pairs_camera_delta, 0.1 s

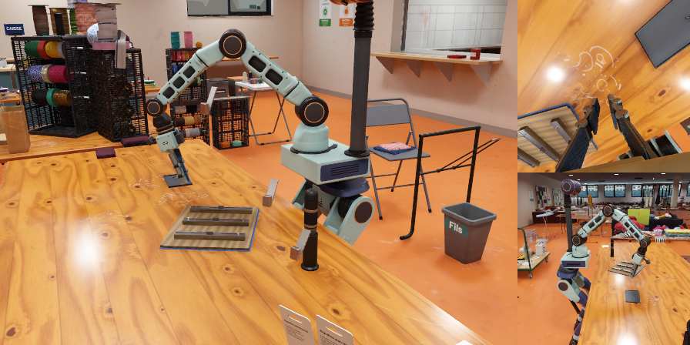R -278 20 1695, 31 91 27, 11 -31 94, 20. Base. Camera 620, -2 -95 -31

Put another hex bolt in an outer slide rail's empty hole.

position x=-5 y=-5 z=+20 rotation rx=-0.7 ry=+9.3 rz=-0.9
